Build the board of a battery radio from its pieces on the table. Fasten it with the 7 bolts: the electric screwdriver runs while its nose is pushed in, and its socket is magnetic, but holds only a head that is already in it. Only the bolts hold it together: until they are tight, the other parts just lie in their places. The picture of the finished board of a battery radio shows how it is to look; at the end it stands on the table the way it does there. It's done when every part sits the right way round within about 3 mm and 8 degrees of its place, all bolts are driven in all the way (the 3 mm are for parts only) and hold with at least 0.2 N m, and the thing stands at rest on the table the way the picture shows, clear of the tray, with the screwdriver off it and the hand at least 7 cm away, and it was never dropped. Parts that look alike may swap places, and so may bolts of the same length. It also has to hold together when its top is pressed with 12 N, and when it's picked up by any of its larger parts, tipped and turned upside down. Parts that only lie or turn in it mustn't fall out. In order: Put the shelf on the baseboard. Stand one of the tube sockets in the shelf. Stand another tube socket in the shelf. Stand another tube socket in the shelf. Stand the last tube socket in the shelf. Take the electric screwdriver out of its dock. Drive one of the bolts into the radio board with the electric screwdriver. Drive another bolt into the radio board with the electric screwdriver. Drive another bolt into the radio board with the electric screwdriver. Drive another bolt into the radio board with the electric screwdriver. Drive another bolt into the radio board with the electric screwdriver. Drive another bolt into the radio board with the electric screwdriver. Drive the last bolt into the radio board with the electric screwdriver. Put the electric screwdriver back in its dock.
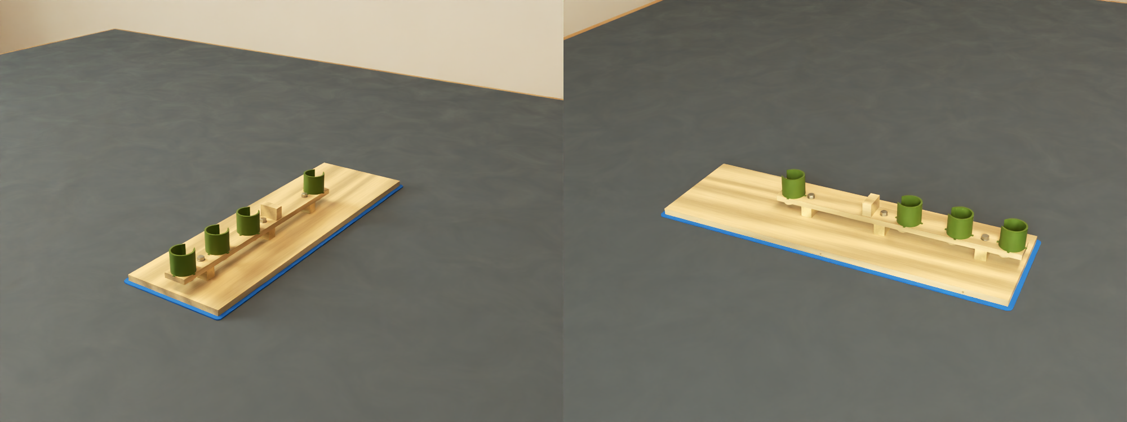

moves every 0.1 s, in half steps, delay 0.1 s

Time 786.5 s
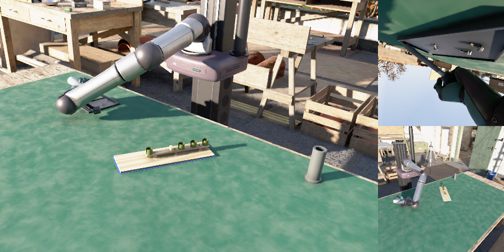C526 R407625608531442575474571565000t535565602i520538568m505537567r491532563l478531561e469586557

R497492504m500508489r500510492
R493490504494496501500
R490488507487494500500
R489482510476488501500
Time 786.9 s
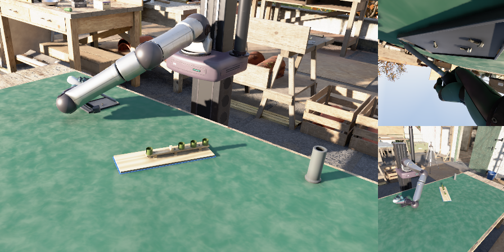C526 R407624608530443576473572565000t535565602i520538568m505537567r491532564l478531561e469585557

R490482512470486502500
R494484510474488502500
Rr499510492
Ri502508489
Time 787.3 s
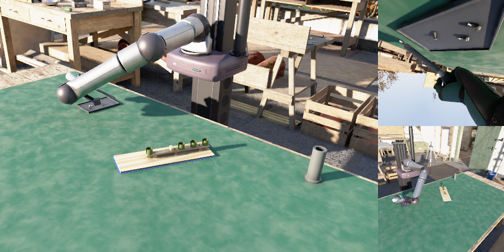C526 R405622610526453585469579553000t535565602i520538568m505537567r491532564l478531561e471577555

hold
hold
hold
Rl501509489
hold
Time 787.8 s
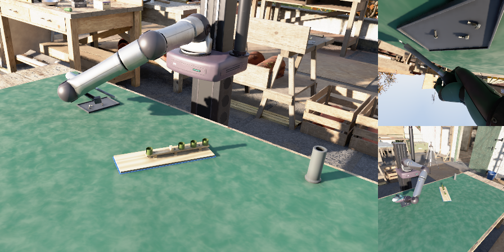C526 R405622610525455586469580551000t535565602i520538568m505537567r491532564l478531561e472575555

Ri501508489r498510492
hold
hold
Rl500509489
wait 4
Rt500503498
Rr499510492
Rm500508490
hold
hold
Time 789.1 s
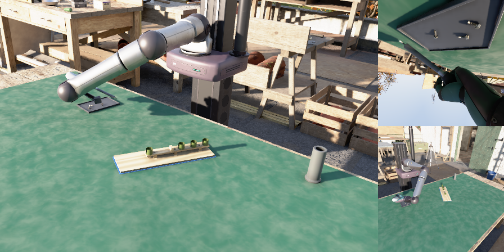C526 R405622610525455586469580551000t535565601i520538568m505537568r491532564l478531561e472575555

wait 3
Rt499503498
Rr500510491
Ri501508489
Rl500508489
hold
Rt498503499
Rr499510492
hold
hold
Rt499503498
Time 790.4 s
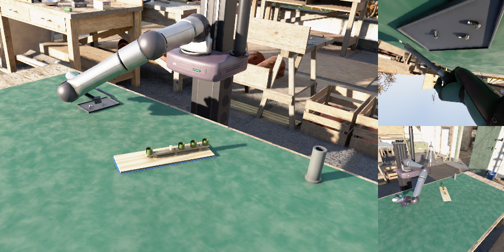C526 R405622610525455586469580551000t535565602i520538568m505537568r491532564l478531561e472575555

hold
hold
hold
Rr498510492
hold
Rm500508489
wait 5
Rr499510491
hold
hold
Rl501509489
hold
Rr500510492
hold
hold
